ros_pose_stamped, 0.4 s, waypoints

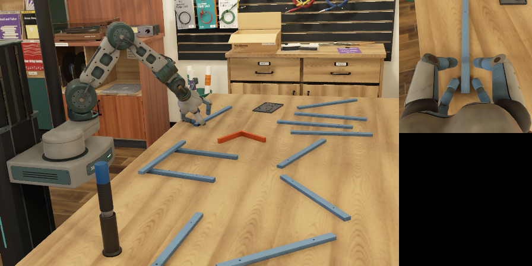R 375 564 794, 17 64 -75, 55 -69 -47, 54, tips 0 -37 157, 36 0 158, 0 36 158, -36 0 157. Base. Camera 1007 -1332 1400, -30 90 -32, 95 30 -5
pose: {position: {x: 0.3753, y: 0.5641, z: 0.7936}, orientation: {x: -0.901, y: -0.245, z: -0.179, w: 0.309}}
gripper: {position: 0.0539}
thumb: {thumb_x: 0.0000, thumb_y: -0.0370, thumb_z: 0.1571}
index: {index_x: 0.0359, index_y: 0.0000, index_z: 0.1577}
middle: {middle_x: 0.0000, middle_y: 0.0359, middle_z: 0.1575}
ring: {ring_x: -0.0359, ring_y: 0.0000, ring_z: 0.1574}
base: {forward: 0.0000, left: 0.0000, turn_left: 0.000}

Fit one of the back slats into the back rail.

pose: {position: {x: 0.3736, y: 0.5576, z: 0.7849}, orientation: {x: -0.902, y: -0.245, z: -0.178, w: 0.309}}
gripper: {position: 0.0321}
thumb: {thumb_x: 0.0000, thumb_y: -0.0279, thumb_z: 0.1571}
index: {index_x: 0.0287, index_y: 0.0000, index_z: 0.1567}
middle: {middle_x: 0.0000, middle_y: 0.0284, middle_z: 0.1573}
ring: {ring_x: -0.0285, ring_y: 0.0000, ring_z: 0.1571}
